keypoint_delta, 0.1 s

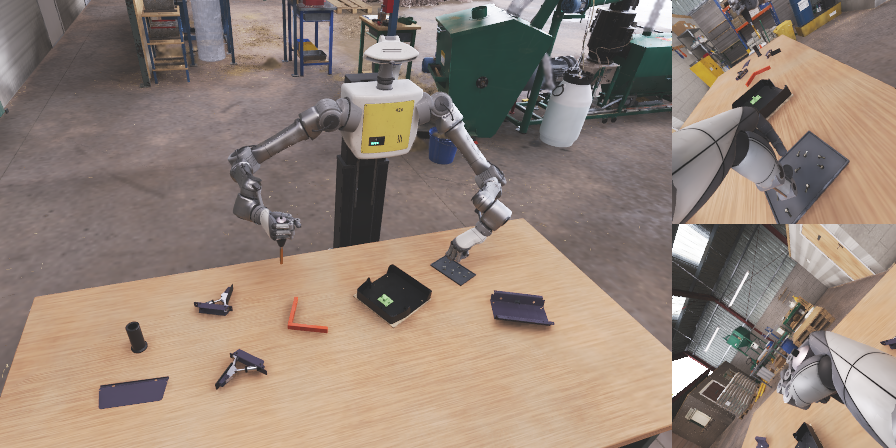R -75 813 1117, 100 -1 -6, -6 0 -100, 0, tips 22 61 117, 21 38 77, 6 37 77, -10 33 71. L 498 1071 1285, -4 100 8, 91 0 41, 7, tips 17 -33 122, 18 -65 124, 7 -47 80, -11 -44 71. Base. Camera 1892, 2 58 81, 100 -4 0

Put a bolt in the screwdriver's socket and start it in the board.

R500498500501503501501503501t502510495i500511483m500511483r500512485 L496505500494500496507500503t500493497i502511496m500500498r500500498 B500500500
